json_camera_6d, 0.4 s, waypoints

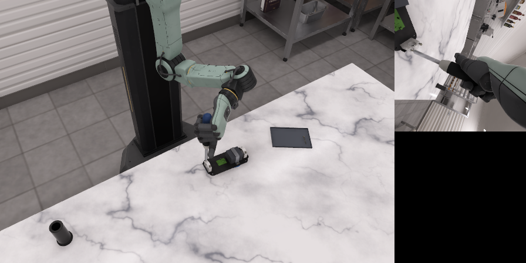R -31 15 1052, -93 35 13, 21 77 -60, 0, tips 80 114 95, 28 38 84, 6 37 69, -16 38 60. Camera 996, 0 -65 -76
{"arm": {"position": [-0.031, 0.015, 1.052], "rotation": [0.312, 0.533, 0.786, 0.210, 0.768, -0.605], "gripper": 0.000, "thumb": [0.080, 0.114, 0.095], "index": [0.028, 0.038, 0.084], "middle": [0.006, 0.037, 0.069], "ring": [-0.016, 0.038, 0.060]}}

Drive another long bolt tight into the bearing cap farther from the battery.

{"arm": {"position": [-0.032, 0.019, 1.056], "rotation": [0.318, 0.531, 0.785, 0.211, 0.768, -0.605], "gripper": 0.000, "thumb": [0.079, 0.115, 0.095], "index": [0.028, 0.038, 0.079], "middle": [0.007, 0.041, 0.070], "ring": [-0.016, 0.041, 0.059]}}
